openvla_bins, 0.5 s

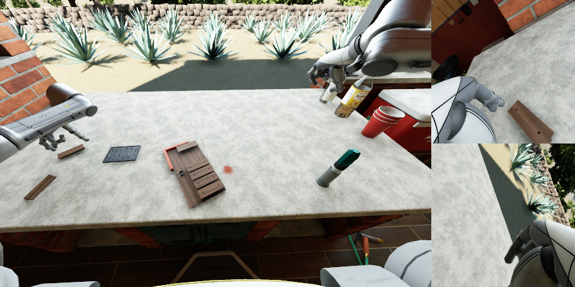R 384 -200 514, 38 49 78, -46 -64 62, 30, tips 14 19 122, 16 83 124, 7 47 80, -11 44 71. L -663 -4 655, 1 71 70, 88 -34 34, 104, tips 9 10 133, 26 -111 135, 7 -113 135, -11 -43 71. Base. Camera 548, 0 -69 -72

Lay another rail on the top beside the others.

128 128 128 128 128 128 73 128 128 128 128 128 128 128 128 128 128 128 128 94 142 150 131 95 95 254 128 128 128 128 128 128 128 128 128 128 128 128 128 128 128
